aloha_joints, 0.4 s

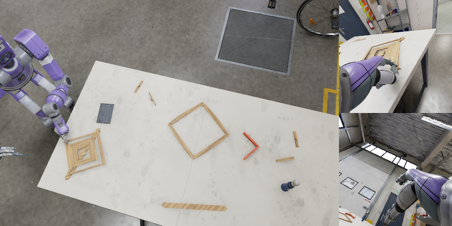R joints 29 103 -37 107 70 71 18, 488 -351 250, 80 56 -21, 17 12 98, 96, tips 15 -12 123, 21 106 124, 4 106 125, -13 107 122. L joints 59 -4 -44 103 4 -88 39, 489 -119 6, -5 -18 -98, -97 23 1, 0, tips 32 -78 95, 28 -110 121, 6 -40 64, -10 -38 59. Torso joints 329. Base. Camera 1458 -130 1689, -26 30 -92, 80 59 -3
[1.030, -0.062, -0.776, 1.792, 0.064, -1.529, 0.675, 0.00, 0.032, -0.078, 0.095, 0.028, -0.110, 0.121, 0.006, -0.040, 0.064, -0.010, -0.038, 0.059, 0.512, 1.794, -0.653, 1.862, 1.220, 1.241, 0.307, 1.00, 0.015, -0.012, 0.123, 0.021, 0.106, 0.124, 0.004, 0.106, 0.125, -0.013, 0.107, 0.122, 0.329, 0.000, 0.000, 0.000]

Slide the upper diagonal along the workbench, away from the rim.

[1.033, -0.065, -0.777, 1.779, 0.075, -1.534, 0.669, 0.00, 0.032, -0.078, 0.095, 0.028, -0.100, 0.124, 0.006, -0.040, 0.064, -0.010, -0.038, 0.059, 0.512, 1.793, -0.652, 1.861, 1.219, 1.241, 0.308, 1.00, 0.015, -0.012, 0.123, 0.021, 0.106, 0.124, 0.004, 0.106, 0.125, -0.013, 0.107, 0.122, 0.329, -0.024, -0.009, 0.000]
